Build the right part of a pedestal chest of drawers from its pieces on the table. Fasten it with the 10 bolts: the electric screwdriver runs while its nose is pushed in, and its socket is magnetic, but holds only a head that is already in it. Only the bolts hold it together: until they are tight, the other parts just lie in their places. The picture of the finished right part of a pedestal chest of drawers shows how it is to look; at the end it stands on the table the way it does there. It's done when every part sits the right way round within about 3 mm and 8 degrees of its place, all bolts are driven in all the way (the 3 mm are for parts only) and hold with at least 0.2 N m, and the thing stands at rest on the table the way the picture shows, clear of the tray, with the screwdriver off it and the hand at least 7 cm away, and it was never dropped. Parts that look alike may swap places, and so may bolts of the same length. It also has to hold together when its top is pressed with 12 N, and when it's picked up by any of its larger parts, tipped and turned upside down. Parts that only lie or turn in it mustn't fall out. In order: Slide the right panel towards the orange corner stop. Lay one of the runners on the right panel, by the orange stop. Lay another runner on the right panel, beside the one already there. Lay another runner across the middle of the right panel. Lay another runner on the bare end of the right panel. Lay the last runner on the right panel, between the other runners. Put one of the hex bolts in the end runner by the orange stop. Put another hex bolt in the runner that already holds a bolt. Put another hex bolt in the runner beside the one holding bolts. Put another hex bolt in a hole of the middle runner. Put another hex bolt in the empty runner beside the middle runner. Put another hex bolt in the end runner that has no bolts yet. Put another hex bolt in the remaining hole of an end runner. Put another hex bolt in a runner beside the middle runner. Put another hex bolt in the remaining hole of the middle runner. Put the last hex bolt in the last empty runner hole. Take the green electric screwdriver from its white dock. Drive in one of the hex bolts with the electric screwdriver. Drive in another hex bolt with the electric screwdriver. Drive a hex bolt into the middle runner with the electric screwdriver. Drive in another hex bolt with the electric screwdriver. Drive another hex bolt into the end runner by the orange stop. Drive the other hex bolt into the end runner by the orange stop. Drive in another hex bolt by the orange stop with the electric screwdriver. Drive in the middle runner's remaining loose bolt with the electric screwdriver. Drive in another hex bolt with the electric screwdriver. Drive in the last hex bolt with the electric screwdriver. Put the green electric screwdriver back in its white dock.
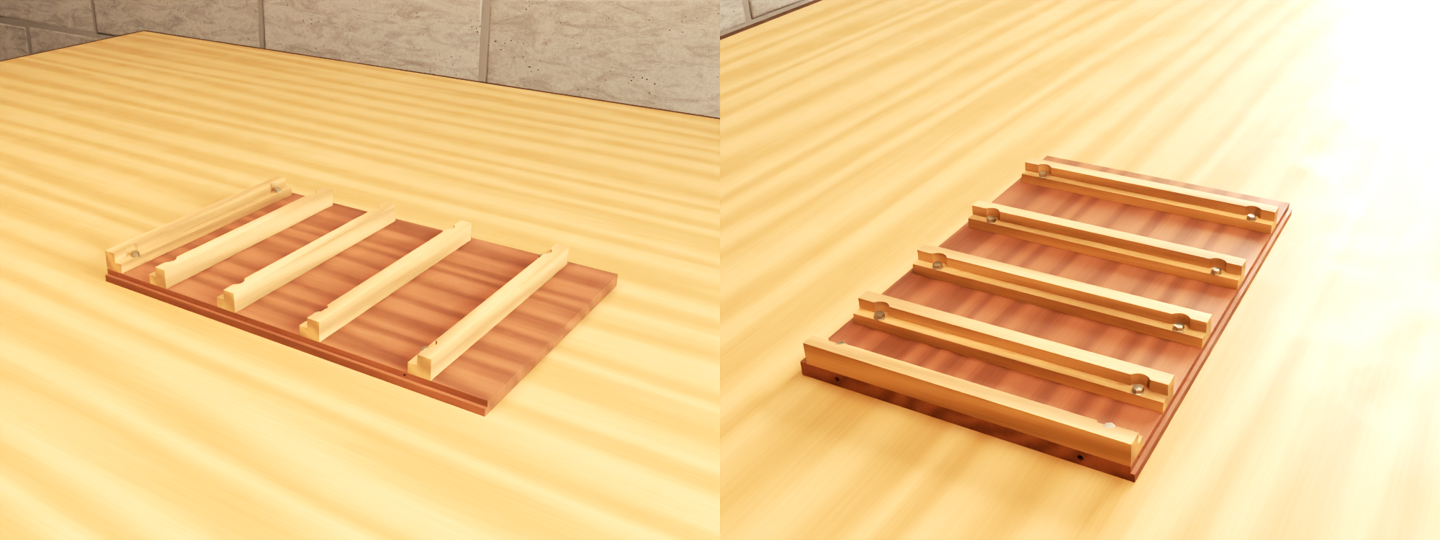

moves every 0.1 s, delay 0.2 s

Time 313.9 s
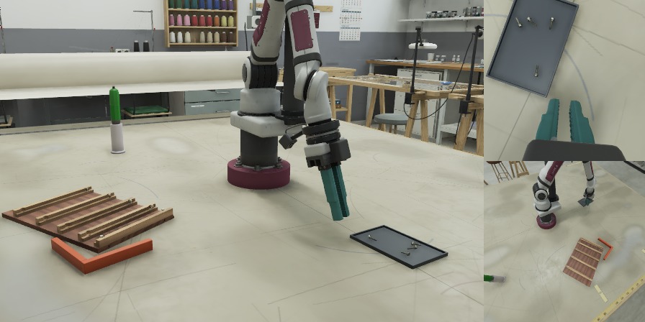C515 R550580450526595481431504428012

R515513500
R507511499499500498500
R502508499
R500505499
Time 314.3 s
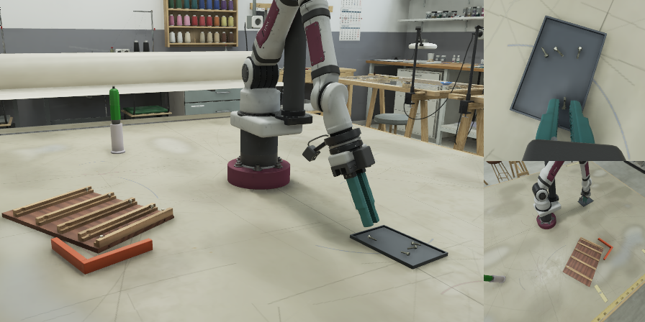C515 R562584452533592477430507429012

hold
hold
hold
hold
